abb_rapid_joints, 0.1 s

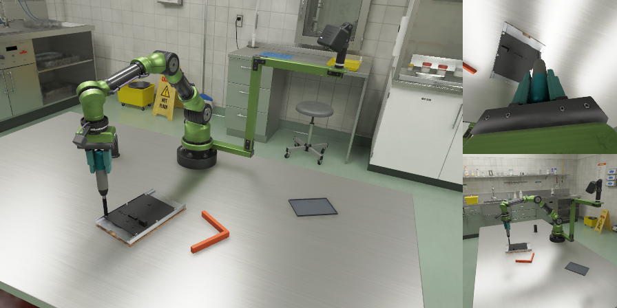R joints 5 38 0 63 -32 98 118, 509 -50 194, -5 -2 -100, 46 -89 0, 31. Camera 1200 601 703, -84 -31 -44, -38 92 7
MoveAbsJ [5.2,37.7,0.5,63.3,-31.9,98.0,117.9], vmax, fine, tool0;
g_MoveTo 31.4;

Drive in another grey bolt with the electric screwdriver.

MoveAbsJ [5.3,37.5,0.5,63.6,-31.7,97.8,117.9], vmax, fine, tool0;
g_MoveTo 0.0;
